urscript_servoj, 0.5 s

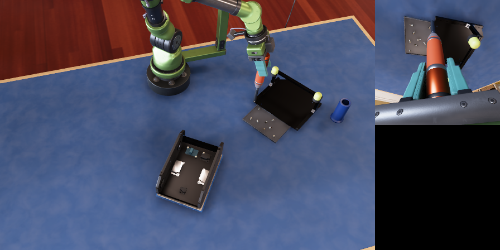R joints 46 24 113 125 -49 56 15, 210 285 200, 20 29 -94, -82 57 0, 34. Camera 962 -178 1086, -55 15 -82, 26 97 0
servoj([0.8091, 0.4129, 1.9767, 2.1825, -0.8600, 0.9763, 0.2563])
rq_move(162)

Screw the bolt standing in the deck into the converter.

servoj([0.9094, 0.4714, 2.0795, 2.2206, -0.9000, 1.0248, 0.2526])
rq_move(255)
